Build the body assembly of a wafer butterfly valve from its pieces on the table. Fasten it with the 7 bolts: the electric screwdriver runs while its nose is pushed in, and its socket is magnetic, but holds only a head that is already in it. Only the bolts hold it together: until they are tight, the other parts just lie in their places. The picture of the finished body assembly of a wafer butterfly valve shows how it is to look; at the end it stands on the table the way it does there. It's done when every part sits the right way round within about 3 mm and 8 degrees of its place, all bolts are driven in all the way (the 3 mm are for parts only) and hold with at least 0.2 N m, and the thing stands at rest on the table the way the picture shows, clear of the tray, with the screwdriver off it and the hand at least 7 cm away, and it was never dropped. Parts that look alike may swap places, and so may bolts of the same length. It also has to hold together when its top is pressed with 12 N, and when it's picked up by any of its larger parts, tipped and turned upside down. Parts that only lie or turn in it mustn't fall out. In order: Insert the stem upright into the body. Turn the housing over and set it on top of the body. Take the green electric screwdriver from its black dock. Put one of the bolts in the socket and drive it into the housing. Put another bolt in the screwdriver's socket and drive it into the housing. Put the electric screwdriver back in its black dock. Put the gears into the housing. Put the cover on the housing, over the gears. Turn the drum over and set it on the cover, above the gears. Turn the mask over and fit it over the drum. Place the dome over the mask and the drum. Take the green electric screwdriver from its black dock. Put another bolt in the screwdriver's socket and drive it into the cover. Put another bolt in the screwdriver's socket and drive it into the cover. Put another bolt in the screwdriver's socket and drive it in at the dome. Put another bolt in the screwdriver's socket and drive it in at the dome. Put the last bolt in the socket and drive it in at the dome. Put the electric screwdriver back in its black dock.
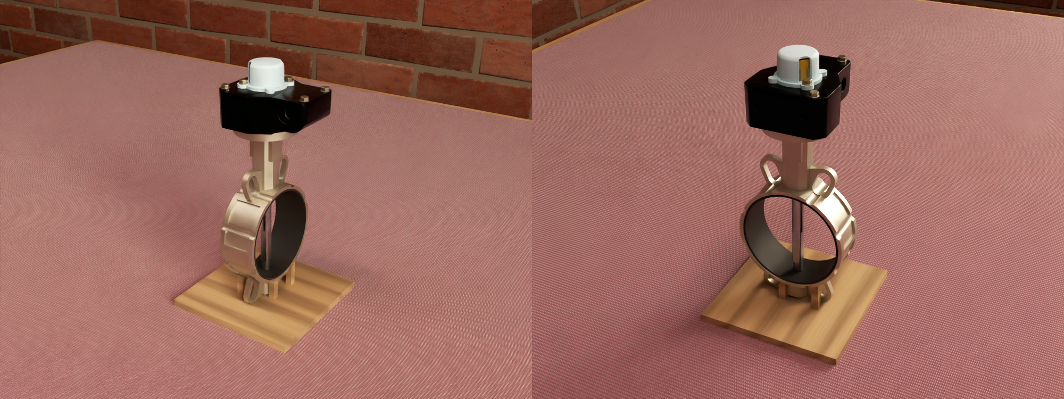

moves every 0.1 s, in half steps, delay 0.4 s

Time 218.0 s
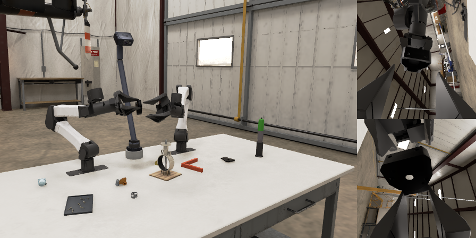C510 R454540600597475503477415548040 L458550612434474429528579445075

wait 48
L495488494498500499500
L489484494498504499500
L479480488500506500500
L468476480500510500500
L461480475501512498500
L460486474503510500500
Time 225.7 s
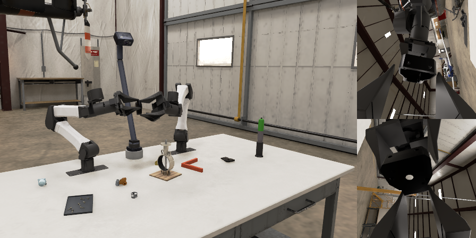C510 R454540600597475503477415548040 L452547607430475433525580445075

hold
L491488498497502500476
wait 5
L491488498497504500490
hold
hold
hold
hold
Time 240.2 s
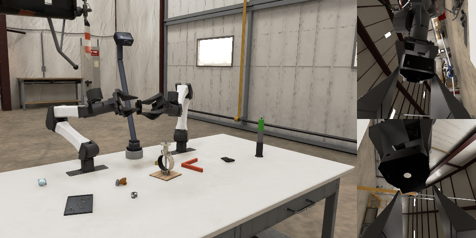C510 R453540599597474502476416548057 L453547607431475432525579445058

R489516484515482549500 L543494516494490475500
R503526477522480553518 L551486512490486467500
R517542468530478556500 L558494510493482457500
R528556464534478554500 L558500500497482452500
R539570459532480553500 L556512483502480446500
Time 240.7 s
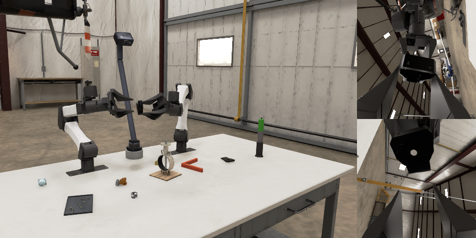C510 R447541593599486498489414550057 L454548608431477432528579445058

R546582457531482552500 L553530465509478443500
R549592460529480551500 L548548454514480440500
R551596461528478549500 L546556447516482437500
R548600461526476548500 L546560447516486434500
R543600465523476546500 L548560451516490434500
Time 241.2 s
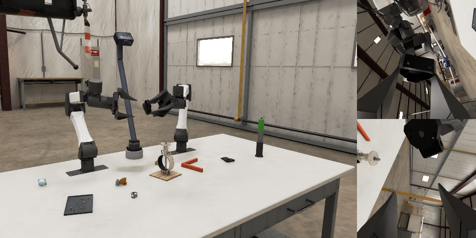C510 R453547584599515506512407534075 L464548608435490425549570448058

R536602473521474544500 L547554463514494433500
R530600481522474543500 L548548471513498434500
R524592488521476539500 L548544481513502434500
R516576495515478532500 L549542490515506435500
R510556500512484524500 L546542496516510437500
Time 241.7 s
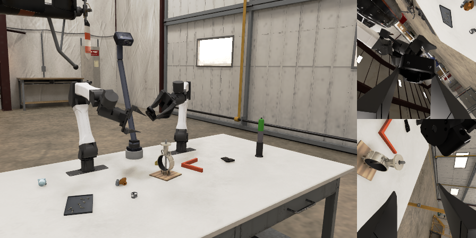C510 R463564576589539523535408519075 L469555600441516421572554457058

R503534502505488516500 L547540501516514437500
R500518503 L546538503518518438500
L546536503518522438500
L544530496519526439500
L541526486521528440500
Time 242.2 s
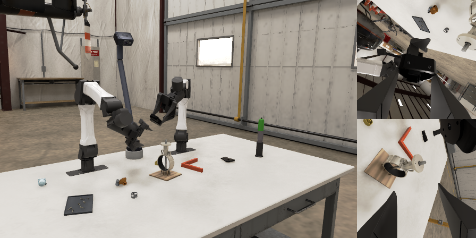C510 R468579573576551540551415512075 L475561596449540424586531459058

L538526471521532443500
L534530460525532446500
L530538458524534450500
L525546464524532456500
L519548479521528463500
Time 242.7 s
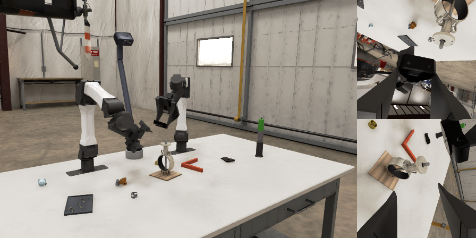C510 R467580574575552542552416512075 L481565594456562435587509451058

L514540495515522471500
L511518509505516481500
L507496513494512488500
hold
hold
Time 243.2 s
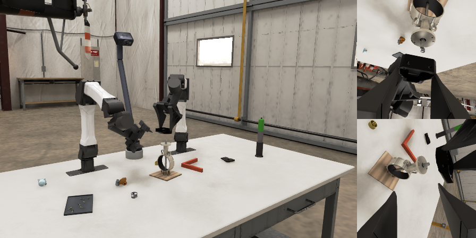C510 R467580574574552542552416512075 L486571585464578449579496438058

hold
hold
hold
hold
hold
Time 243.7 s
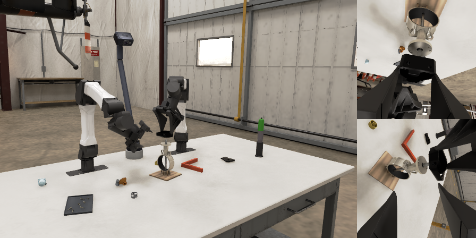C510 R467580574574552542552416512075 L487575587466582454575494434058

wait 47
L501498498497500498500
L504528495507498501500
L506542492512498501500
L506550492514496501500
L503552492514498501500
L501546496513500500500
L498534499510500500500
L500530500
L500530500510500500500
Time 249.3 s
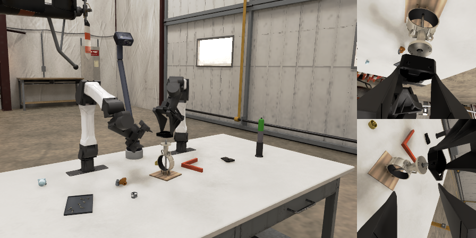C510 R467580574574552542552415512075 L487576586466582454575495434058

hold
hold
L500530500
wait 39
L501522496506498499500
L503508490502498501500
L505502486500498500500
L508502486
L510504487501498498500
L511506489
L513508493502496497500
L515510494
L518512496504496495500
L521514496
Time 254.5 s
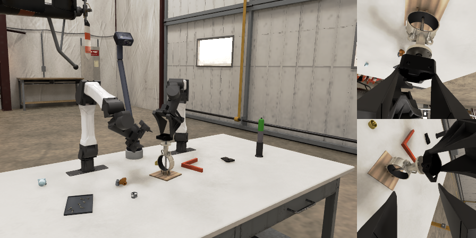C510 R467580574574552542552415512075 L487578586466583457575496434058

L521514496505494494500
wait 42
L517510498504496495500
L512496504500498497500
L507484511497498500500
L507484513
L509484515
L512486514498496499500
L513490515500496497500
L515492517
L518494519501496496500
L520496520504496495500
L520498520
L517496521504496495500
hold
L517496521
hold
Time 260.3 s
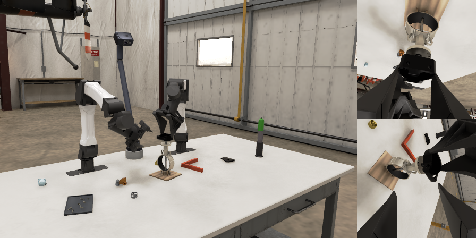C510 R467580574574552542552415512075 L488578586467584456576496435058

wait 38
L516496518
L506498505501498498500
L495500486499500502500
L491502483
L492504484
L494506485500500500500
L498506486
L499502489500500500500
hold
hold
L499500489
hold
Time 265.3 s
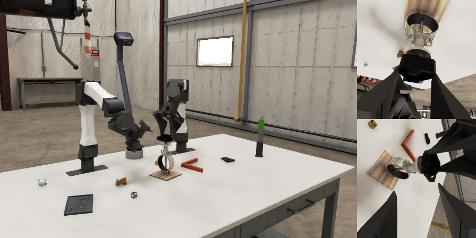C510 R467580574574552542552415513075 L487579586466584457575497434058

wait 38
L499494492496500502500
L500484497491500505500
L499482502488500509500
L496488502
L495494504488500509500
L496496502491500508500
L495498504
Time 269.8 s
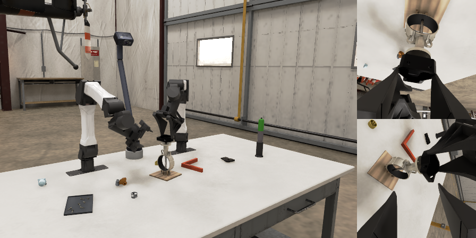C510 R467579574574552542552415513075 L487580586467584458575497434058

L498498506498498506500
L498498509
hold
hold
hold
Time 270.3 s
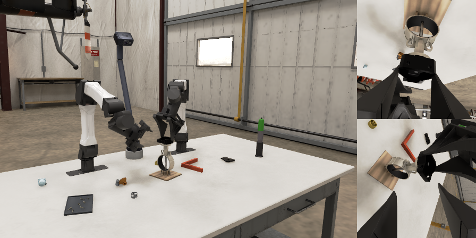C510 R467579574574552542552415513075 L487582586466583457576497435058

hold
hold
hold
hold
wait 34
L498500506502498504500
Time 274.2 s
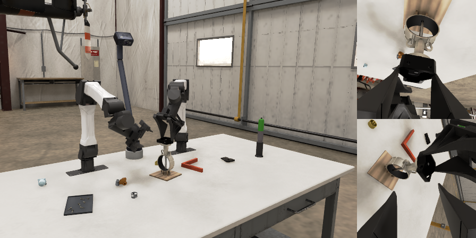C510 R468579574574552542552415513075 L487583586465583456576497435058

L498512503509498505500
L497520500512498504500
L497520500510502503500
L498520499510504503500
hold
L500516500507504501500
L501506506503500500500
L503500510498496499500
L500498510
L500502510
L499512504504500501500
L500518503509504502500
L502520501
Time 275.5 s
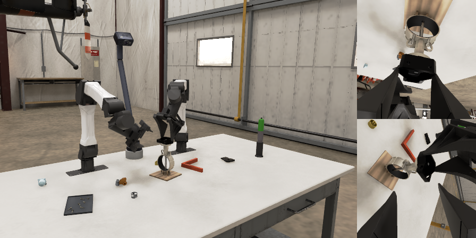C510 R468579574574552542552415513075 L487583586465583457575498434058

L503516502
L502508507504500498500
L503500510501496498500
L503498510500494497500
L500500510501496498500
L498506506504500501500
L499512502506504502500
L500518500509504502500
L503520500
L504518501507500498500
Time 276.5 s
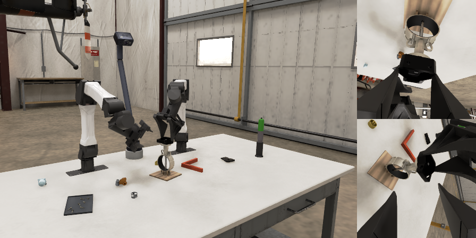C510 R468579574574552542552415513075 L487583586465583456575497434058

L506514502504496498500
L504506505502496497500
L501500508500496497500
L501498508
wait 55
L504498508
L504508505502500497500
L504520501506502495500
L503516502506500495500
L502504507502496497500
L502500507500496497500
L501502506501498498500
L502508501503500500500
L503516500507504501500
L503518500509506502500
L503518500
L500510503506502499500
L501500508501496498500
L500496510498494499500
L500496510498492499500
L502502507503496500500
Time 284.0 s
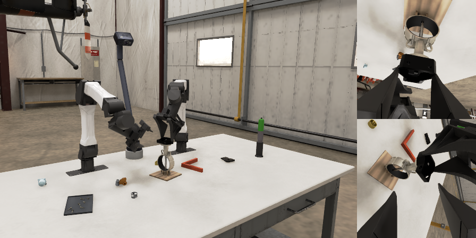C510 R468579574574552542552415513075 L487583586465583457575497434058

L503514502506502502500
L503516500509506502500
L501518498509508502500
L500510503506504499500
L499498507501498498500
L500494510498494499500
L499496512498490499500
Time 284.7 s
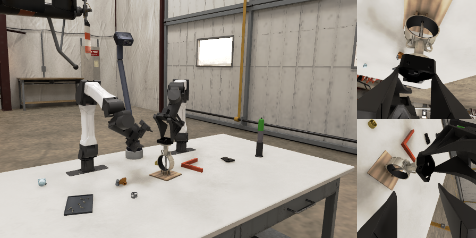C510 R468579574574552542552415513075 L487583586465583456576497435058

L502502507501494498500
L502514501506498502500
L500516500509504502500
L499518502
hold
hold
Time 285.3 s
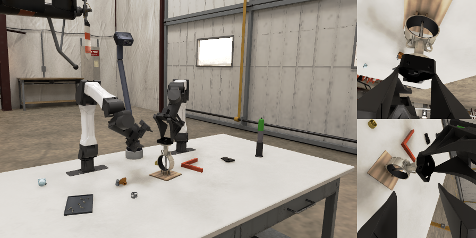C510 R468579574574552542552415513075 L487583586465583456576497435058

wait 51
L496516502
L496506499503502502500
L496492495496502502515
L496486495496500502509
hold
L496486495
hold
hold
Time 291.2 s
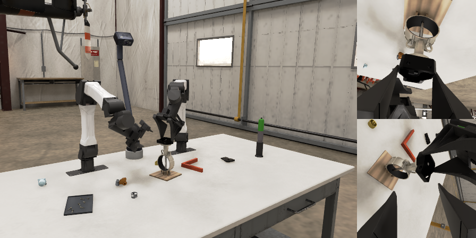C510 R468579574574552542552415513075 L487583586465583457575497434072

hold
hold
hold
hold
hold
hold
hold
hold
hold
hold
hold
hold
hold
hold
L496488495496500502500
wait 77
L496488495496500502500
hold
hold
hold
hold
hold
hold
hold
hold
hold
hold
hold
hold
hold
hold
hold
hold
hold
hold
hold
hold
hold
hold
hold
hold
hold
hold
hold
hold
hold
hold
hold
hold
hold
hold
hold
hold
hold
hold
hold
hold
hold
hold
hold
hold
hold
hold
hold
hold
hold
hold
hold
R499508494498500503500 L498488496
R497510485495502504500 L501484498
R493516469491504505500 L503480500499502502500
R491532447481506511500 L504476501503502502500
R486550421472506516500 L512460507502500501500
R482568392462508523500 L530428513494496498500
R471582374454506527500 L557424521492488497500
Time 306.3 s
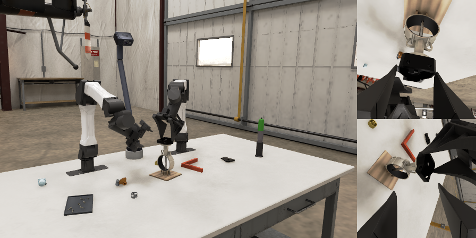C510 R468579573575552541552415513075 L487583586465583456576497435067

R457590360449504534500 L584444525492474497500
R442594353447500539500 L612466526490462497500
R427596352446498544500 L632482526485454496500
R413596354448494548460 L643502528482446496495
R400594359451490550460 L650514523481444495500
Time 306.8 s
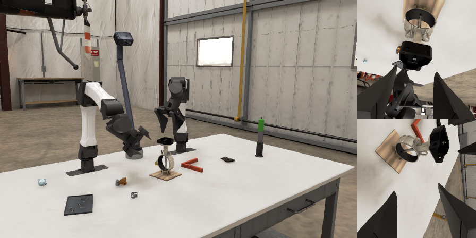C510 R466587560572563530559422522075 L490575586466582453577496437067

R387590362455488554460 L651518514478442496500
R378584364460484555461 L651518508474442495500
R367580371465482559500 L649512507472442494500
R355576380469480559500 L645506509471442492500
R347572391474478563500 L641500514469442491500
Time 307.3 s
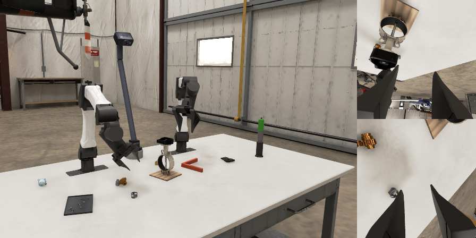C510 R455602536557582510573444539038 L513575592481580443591492459062

R339564400478476564500 L642498519469442488500
R340554409484474563500 L642498529469442488500
R350544419489474557500 L640498538470440489500
R368534432494476551500 L640498545471440488500
R398522451496480540500 L635498552470440487500
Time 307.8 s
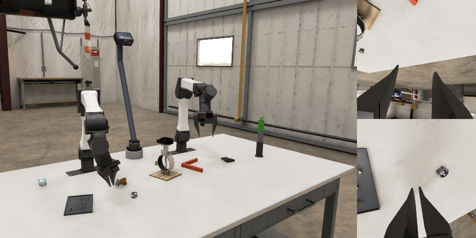C510 R435614515531595496582475552010 L538581596503575434599487491062

R429514470499484530500 L630500561471442485500
L627500571471442485500
L624500579471442485500
R485504493 L619496588471442482500
L612494594471442482500
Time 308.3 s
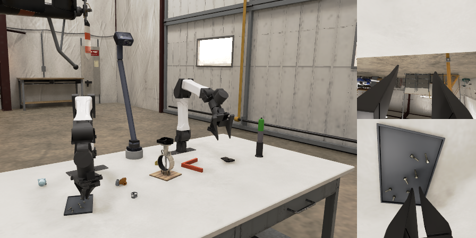C510 R413621503505599491580501560010 L561585605529567431595484525062

L604492601472442481500
L597490606470442479500
L591486608472442478500
L584486613472442478500
L580484618473442476500
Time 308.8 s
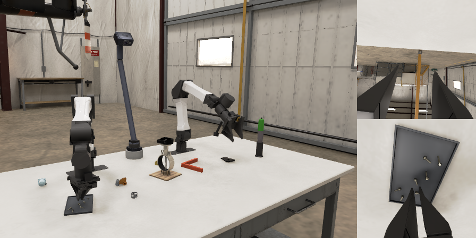C510 R410621502501600491578505563010 L581590621554557438581483555062

L581488621474442478500
L581502627476442479500
L579512630479442481500
L573514631479442478500
L566516627480446480500
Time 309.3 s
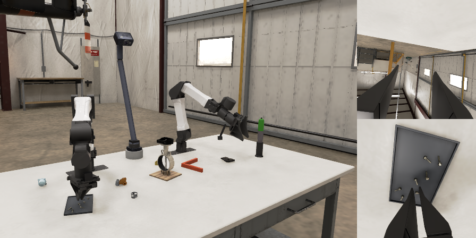C510 R410621502501600491577505563010 L595592641576546454558485580062

L554516616482450481500
L541510600484458482500
L532502576487468485500
L524498551490478487500
hold
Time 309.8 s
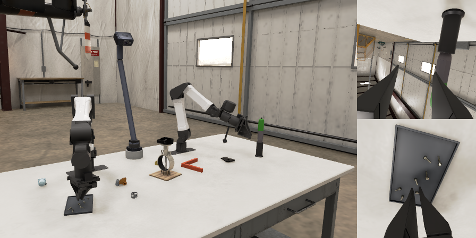C510 R410621502501600491577505563010 L607595663591535477529489595062

hold
L503510510497494498500
hold
hold
hold
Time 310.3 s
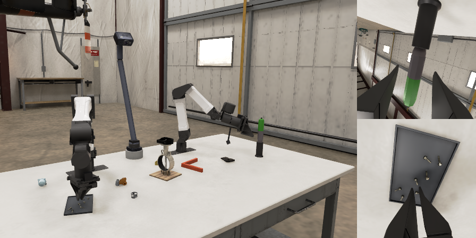C510 R410621502501600491577505563010 L612594674596526489513493599062

hold
hold
hold
hold
hold
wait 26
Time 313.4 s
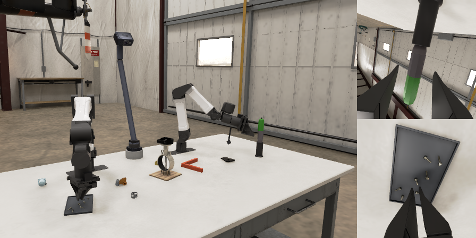C510 R410621502501600491577505563010 L612593675596525489513493599062

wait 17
L504512505500500503500
L511504499502508504500
L519504495504520505500
L528504494505534506500
L538504494508546506500
L540504491508556506500
L542510485506560505500
L541516476505562506500
L539518467502556507500
L534518456501546506500
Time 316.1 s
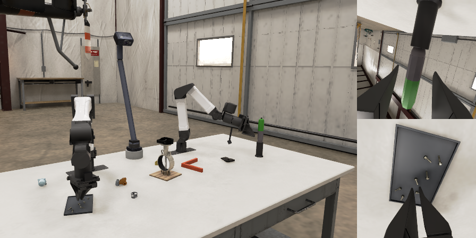C510 R410621502501600491577505563010 L615594675595527482520493598062

L527514455
L518512464500524503500
hold
hold
hold
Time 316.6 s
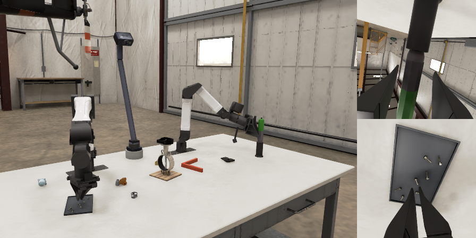C510 R410621502501600491577505563010 L623596674586530459545491589062

hold
hold
hold
hold
hold
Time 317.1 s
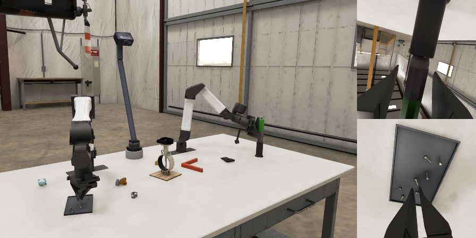C510 R410621502501600491577505563010 L625597671582530452552492585062

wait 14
L506502492502506501460
hold
hold
hold
hold
hold
hold
hold
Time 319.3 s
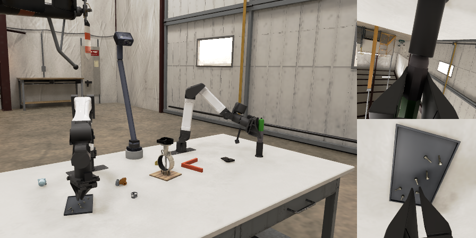C510 R410621502501600491577505563010 L625597671582530452552491585030

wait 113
L507480488499506494500
L515432487499506482500
L521392486499506472500
L521362486499504469500
L518334486499504466500
L517306488
L514282488498502463500
L510272487496502466500
L508292473495502474500
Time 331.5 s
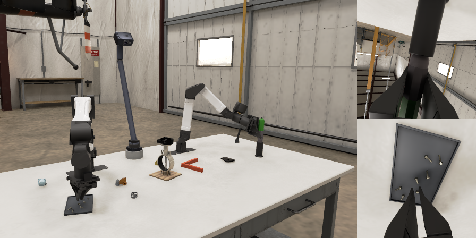C510 R410621501501600491577506563010 L625596671582532452553492585030

L508340448494508485500
L508376415493514489500
L502400380491522493500
L490418353488526496500
L482432337486530499500
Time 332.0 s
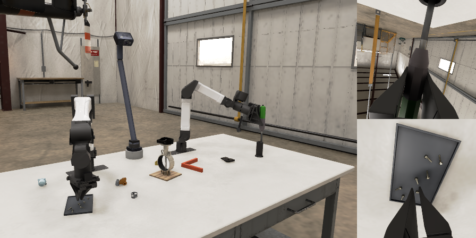C510 R410621501501600491577506563010 L626575670583528451553490584030

L477436330486530499500
L470432330484530498500
L461424332484528495500
L451416335482528494500
L439412341482528494500
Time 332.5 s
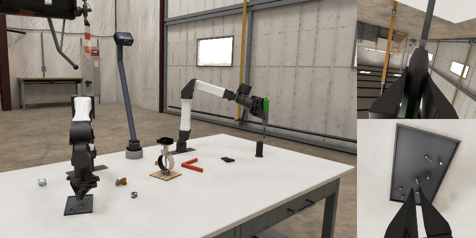C510 R410621501501600491577506563010 L624566648574528439565494576030

L432410346481528495500
L427410352481528495500
L424412357480526497500
L421416360481526498500
L418418365480526500500
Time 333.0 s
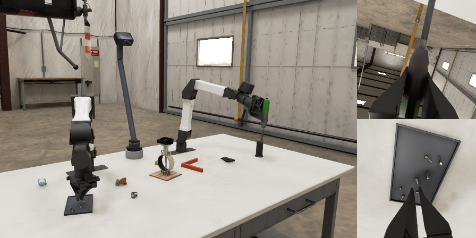C510 R410621501501600491577506563010 L613563619559530425579502562030

L410420372482526501500
L397422375482526501500
L385422378482526501500
L374420379482528501500
L368420382480528502500
